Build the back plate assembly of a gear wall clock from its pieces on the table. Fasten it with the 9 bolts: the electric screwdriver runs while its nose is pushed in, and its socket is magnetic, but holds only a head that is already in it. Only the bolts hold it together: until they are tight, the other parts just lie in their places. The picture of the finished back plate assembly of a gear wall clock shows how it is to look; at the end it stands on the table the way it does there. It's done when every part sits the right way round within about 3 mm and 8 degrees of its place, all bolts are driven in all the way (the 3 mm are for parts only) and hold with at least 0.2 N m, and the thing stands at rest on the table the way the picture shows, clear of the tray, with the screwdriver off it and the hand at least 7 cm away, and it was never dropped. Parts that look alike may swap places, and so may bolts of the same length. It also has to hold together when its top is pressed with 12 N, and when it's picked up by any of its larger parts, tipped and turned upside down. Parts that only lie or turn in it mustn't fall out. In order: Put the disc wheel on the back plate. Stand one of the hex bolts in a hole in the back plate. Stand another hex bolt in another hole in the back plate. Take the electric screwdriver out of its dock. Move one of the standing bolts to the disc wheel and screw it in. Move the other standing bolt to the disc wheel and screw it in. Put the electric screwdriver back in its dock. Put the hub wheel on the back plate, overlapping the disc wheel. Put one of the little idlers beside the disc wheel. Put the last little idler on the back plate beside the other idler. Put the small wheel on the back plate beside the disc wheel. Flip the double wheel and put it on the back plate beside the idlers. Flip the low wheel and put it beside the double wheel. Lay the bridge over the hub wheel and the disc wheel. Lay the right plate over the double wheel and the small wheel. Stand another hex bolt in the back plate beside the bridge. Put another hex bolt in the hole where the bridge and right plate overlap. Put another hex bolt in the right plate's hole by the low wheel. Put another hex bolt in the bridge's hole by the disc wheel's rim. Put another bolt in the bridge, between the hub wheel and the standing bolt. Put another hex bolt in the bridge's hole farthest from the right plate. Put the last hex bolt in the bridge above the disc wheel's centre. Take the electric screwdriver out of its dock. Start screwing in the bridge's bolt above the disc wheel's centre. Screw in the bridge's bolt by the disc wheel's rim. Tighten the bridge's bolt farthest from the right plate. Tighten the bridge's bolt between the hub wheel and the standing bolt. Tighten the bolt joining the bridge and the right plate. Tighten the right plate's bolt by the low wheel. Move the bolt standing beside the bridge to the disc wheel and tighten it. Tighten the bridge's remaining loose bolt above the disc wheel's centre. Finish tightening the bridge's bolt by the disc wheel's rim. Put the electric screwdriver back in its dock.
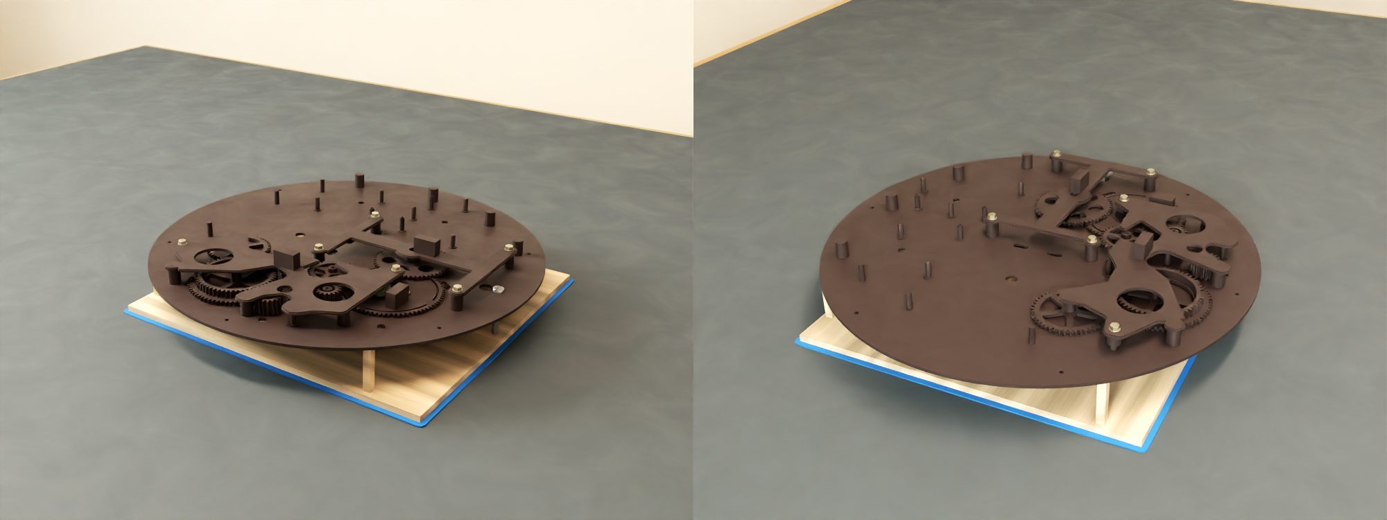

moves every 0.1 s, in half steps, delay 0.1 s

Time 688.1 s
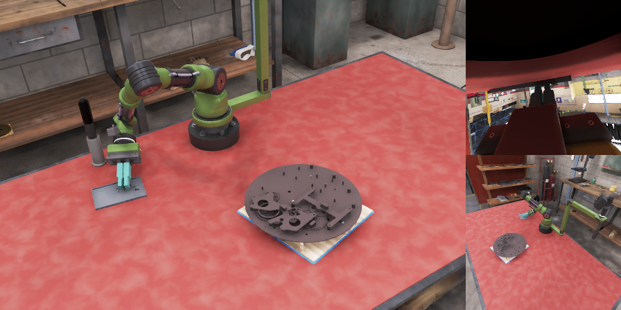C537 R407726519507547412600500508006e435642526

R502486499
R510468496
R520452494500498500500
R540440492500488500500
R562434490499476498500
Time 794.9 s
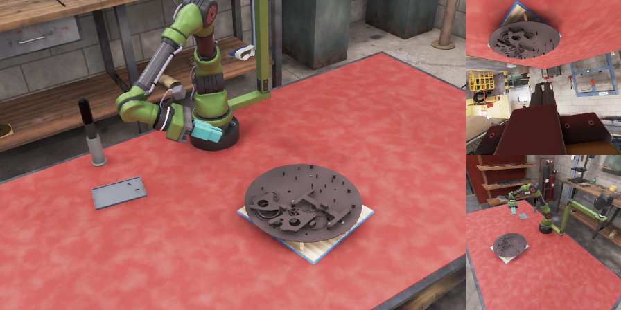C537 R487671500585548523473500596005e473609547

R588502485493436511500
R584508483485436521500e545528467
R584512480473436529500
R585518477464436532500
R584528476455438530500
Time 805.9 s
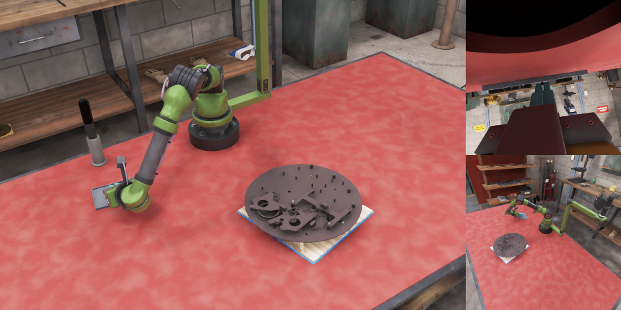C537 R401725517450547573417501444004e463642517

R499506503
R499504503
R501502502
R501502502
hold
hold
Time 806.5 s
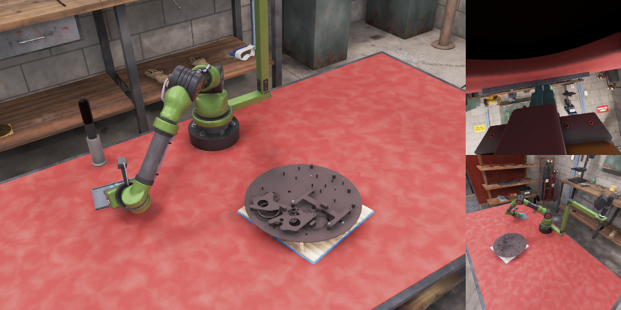C537 R401725517450547573417500444004e462642517

hold
R501502502501502497515
R501502502501502497512
R500502500500500500500
hold
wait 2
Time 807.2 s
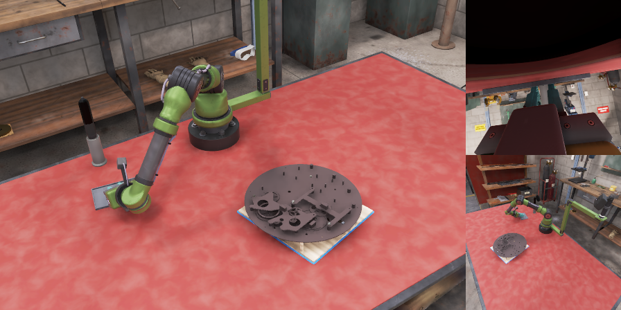C537 R401726517451547574417501444016e462642517

hold
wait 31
R500498500
R500492500
R500484500
R500480500498502501500
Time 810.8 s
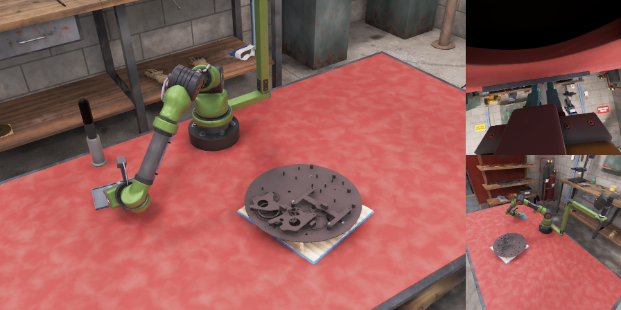C537 R401723517451547573417501444016e463641517

R499482503498504501500
R500488504
R502496503
R502504503
R501508502
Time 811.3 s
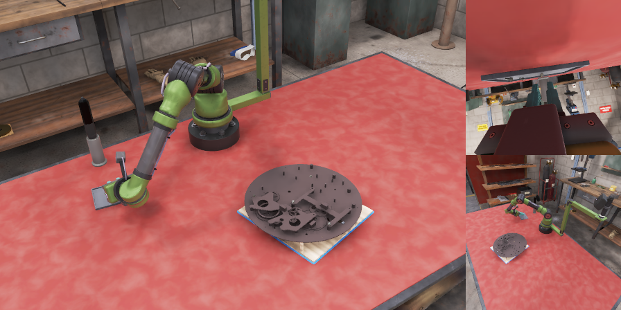C537 R401722518452547574416500445016e463639518

hold
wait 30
R499502498
R499504498500502500500
R497508499500504500500
R496510498500504500500
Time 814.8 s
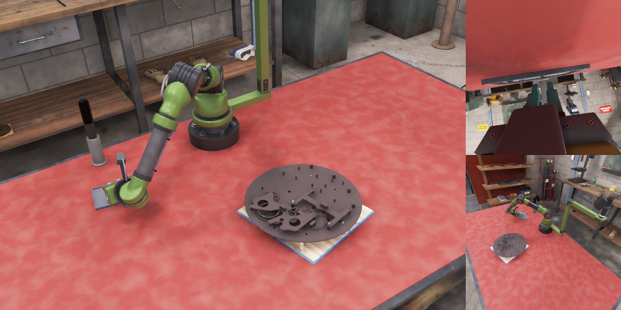C537 R401723518453547574416500446016e462641518

R497510499
R500510500
R500510500
hold
R500502500
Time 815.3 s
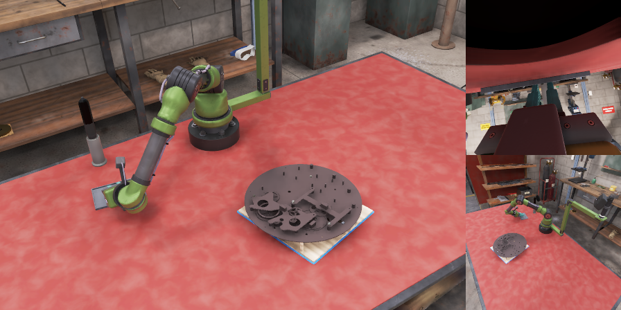C537 R400725518454547575415500447016e461643517

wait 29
R500500500500500500483
hold
hold
hold
hold
hold
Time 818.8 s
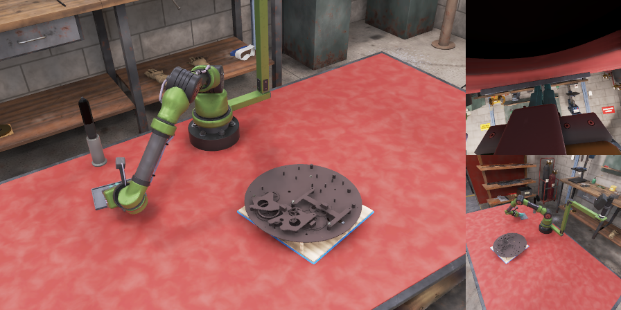C537 R401725517454547575415500447006e461643517

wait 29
R500494500
R503484501
R516468499496498498500
R533454496492498495500
R554446492487496491500
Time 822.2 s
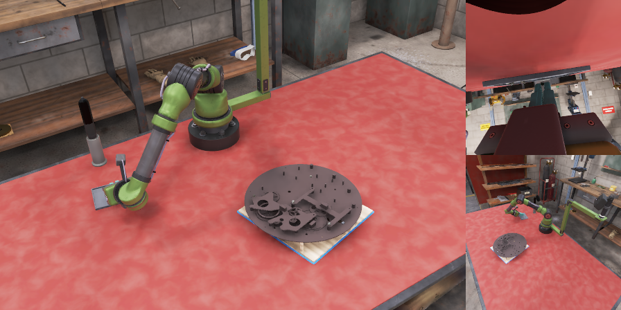C537 R403720517453549574415500447006e464636520

R574444489483492487500
R589450487479490485500
R598460486478490483500
R603476487477490482500
R607492490477490482500
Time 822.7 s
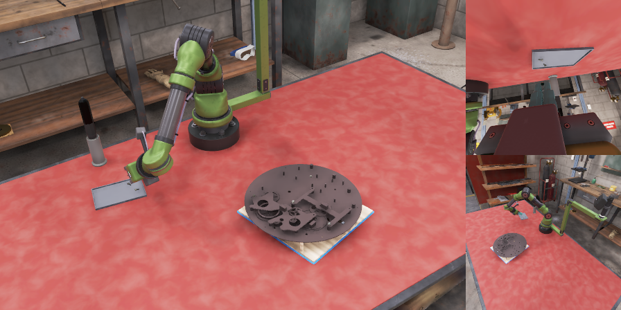C537 R426707514455568558421500439006e473616537

R610500488477490482500
R611504485476490480500
R611504485477490479500
R611504485477488479500
R611504485479488478500
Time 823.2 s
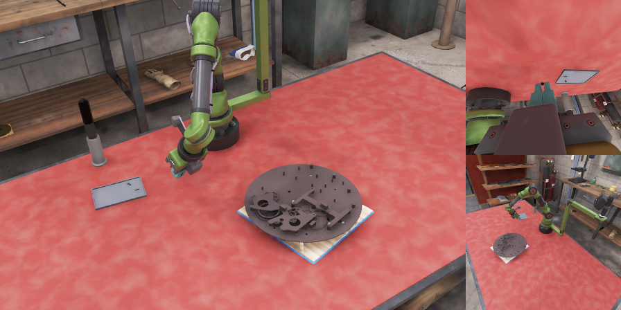C537 R456708510464586537427499432006e477608550

R610502488479490478500
R610502490478490476500
R611504489478488476500
R613502488481488477500
R617500488481490477500
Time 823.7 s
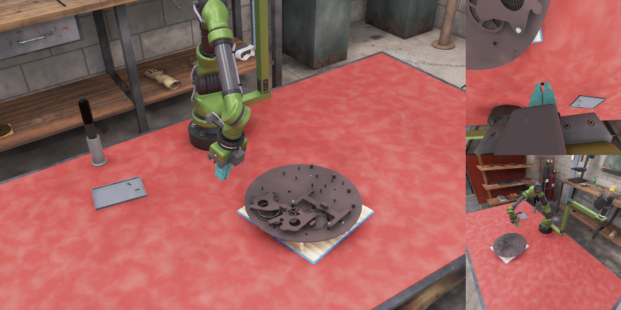C537 R490708506483598513436499423006e480605557

R615498487480490475500
R613498488481488474500
R613498488481488474500
R610500488481490474500
R603502487482490476500
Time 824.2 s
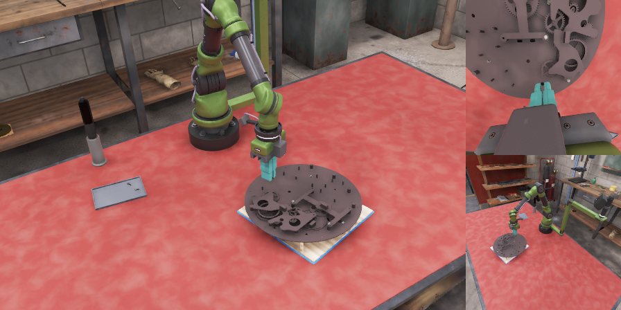C537 R518708503503600496443498418006e484604559

R594504488486490478500
R575510491489492483500
R553520495493494488500
R528524496496498493500
R508520497
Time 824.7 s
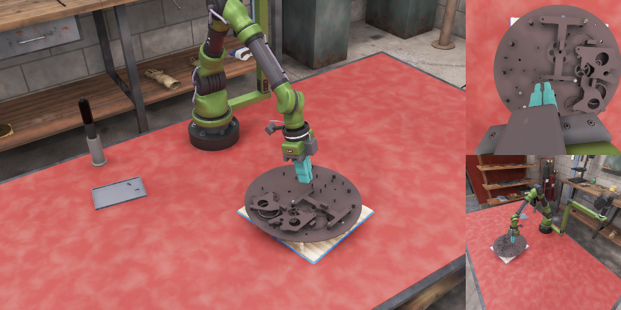C537 R539711501520597486449498414006e489607555

R499512498499500498500
hold
hold
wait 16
R501502502
R498504504
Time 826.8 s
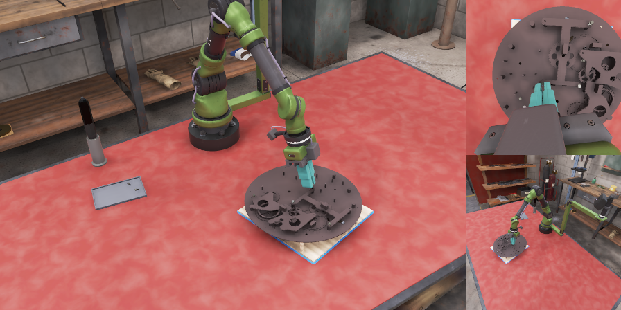C537 R539713501521597485449498414006e489608554

R496506505
R498504504
hold
hold
hold
hold
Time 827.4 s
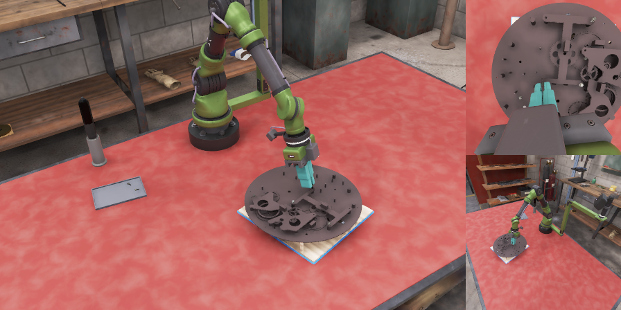C537 R539714502521597486449498414006e489607554

hold
hold
R501500497
hold
R500500500
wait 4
R500504500
R500506500
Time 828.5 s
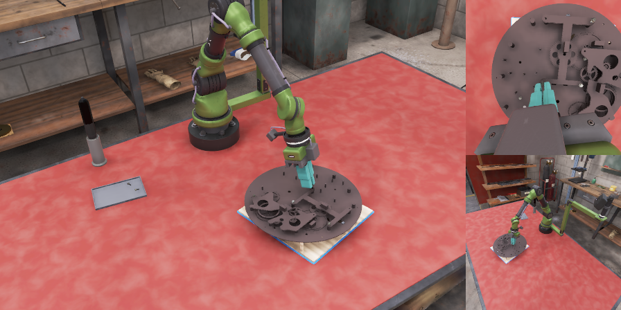C537 R539714501521597485449498414006e489608554

hold
hold
hold
hold
hold
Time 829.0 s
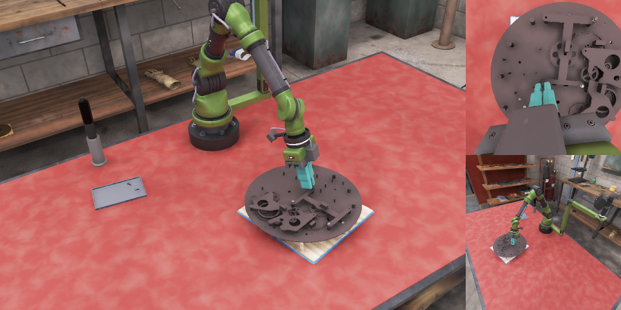C537 R539715501521597486449498414006e489608554

hold
R500502500
R500506500
R498506501500500500514
R498504501500500500511
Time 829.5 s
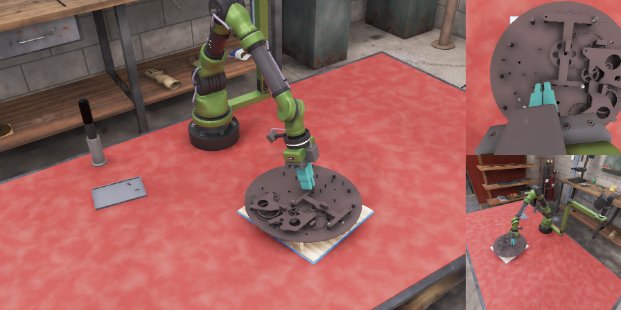C537 R539716501521597485449498414006e489608553

hold
hold
hold
hold
hold
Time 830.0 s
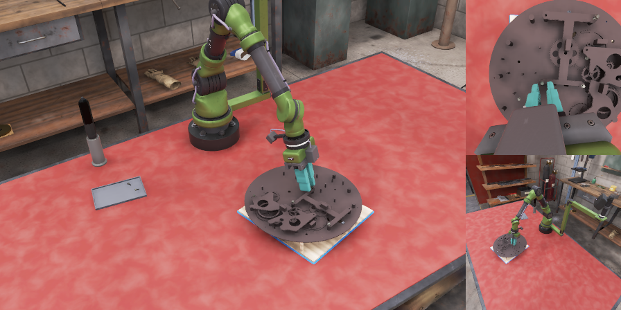C537 R539716501521597486449498414017e489608553

hold
hold
hold
hold
hold
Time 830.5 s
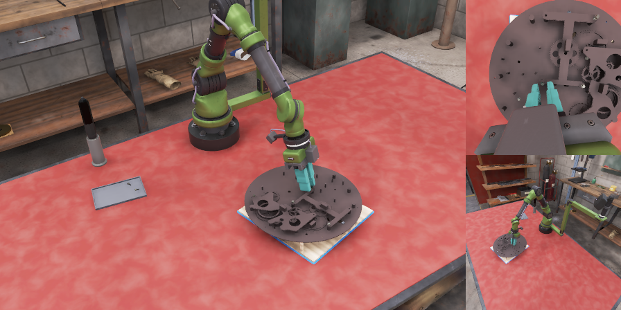C537 R539716501521597485449498414017e489608553

hold
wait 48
R500494500
R500486500
R489472502502508503500
R470464505505516508500
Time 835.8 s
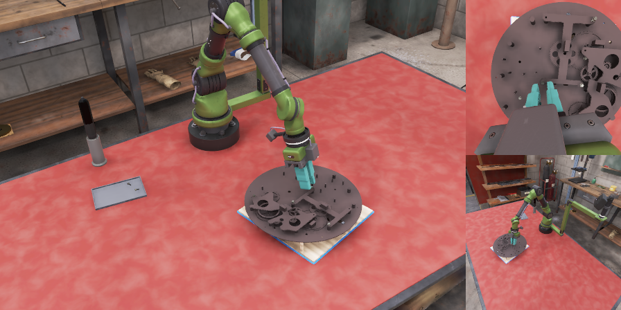C537 R537712502518597486445498416017e488607555

R443468507510526512500
R421482509516538518500
R405492515520548521500
R397498520523552521500
R391500521526554519500
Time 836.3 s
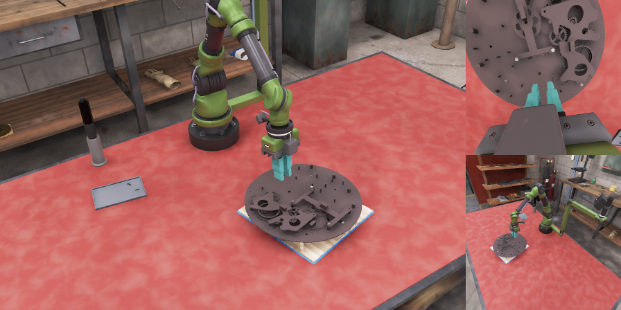C537 R516708505501600497420499440017e485604561

R389498518529554517500
R390498517530554514500
R392500516532554510500
R393500517533554508500
R394498519534552505500
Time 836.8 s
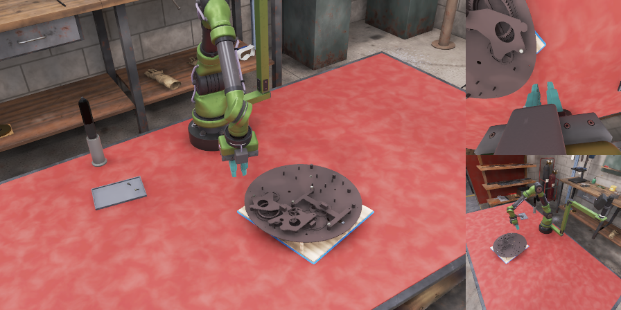C537 R486708510496596528401500488017e480605555

R397498520532552501500
R400498520532554499500
R401498519532554494500
R401496519531552490500
R402496517529552486500
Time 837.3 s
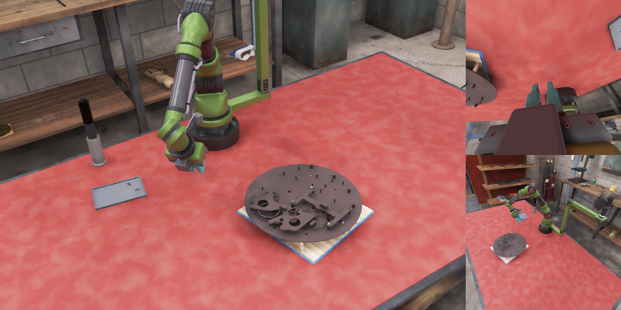C537 R458707516521583552407500538017e469611543

R406496512528552485500
R407504509527552483500
R407516506523554481500
R409532505521552477500
R412546503518550477500e406596462
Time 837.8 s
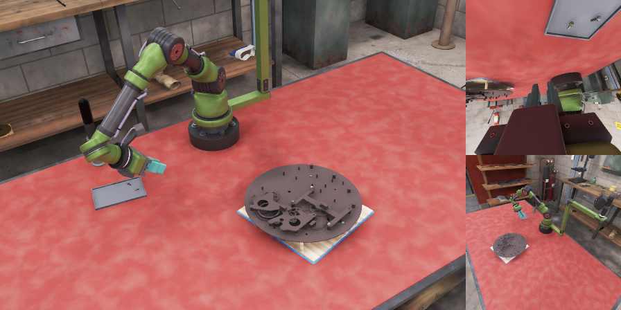C537 R432710519561562549437500578017e444628531

R426552502515544479500e427602466
R442550501510536482500e440594476
R461540501506524487500
R478528499503512493500e476542496
R492514498
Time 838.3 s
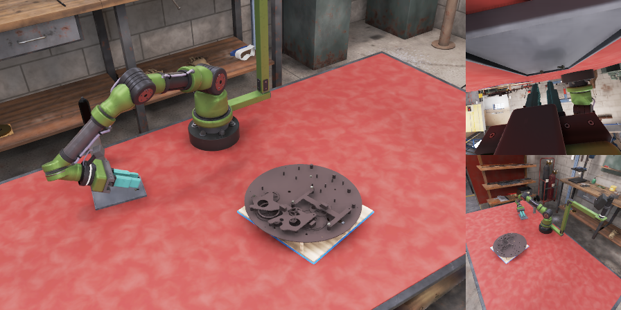C537 R418721519582547533463500593017e429649526

hold
hold
hold
R500500500
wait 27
R500504500500496500500
R498508501500492500500e508512490
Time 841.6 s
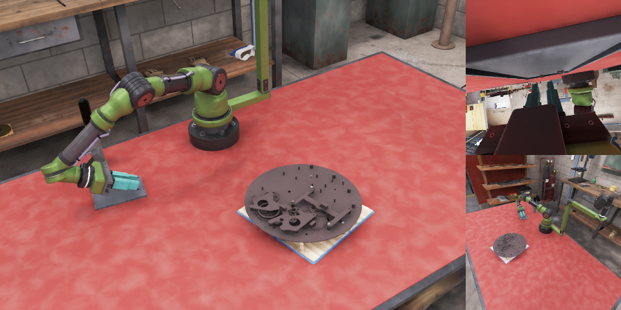C537 R417722519581547535461500592017e429650526

R499510503500490500500
R499512503500490500500
R501512502e506512491
R500510500
R500506500
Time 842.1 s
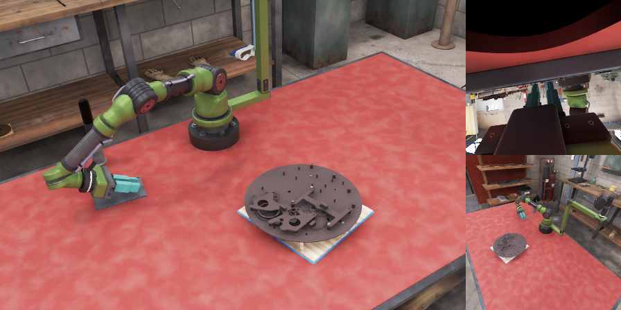C537 R417725520579547539456500590017e430654523

R500504500
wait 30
R500500500500500500483
hold
hold
hold
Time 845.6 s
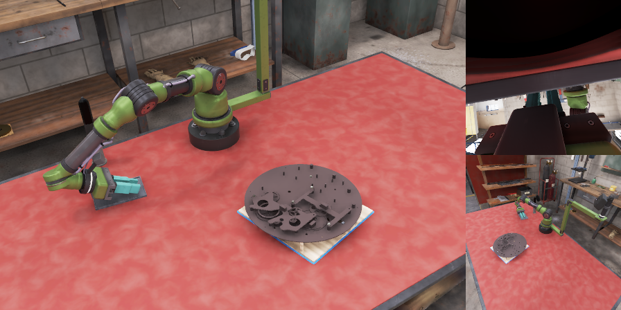C537 R417725520579547539456500590017e430654523

hold
hold
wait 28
R500498500
R500492500
R504482500500496500500
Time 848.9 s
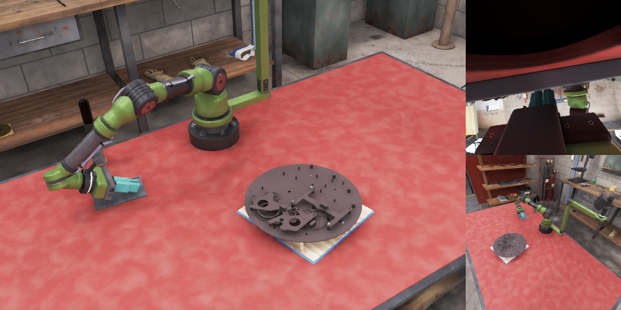C537 R417724520579547539456500590006e430654523

R517464497500488500500
R533448496500476500500
R549440495500458500500
R565440495500444500500
R578448493502434499500e593448491
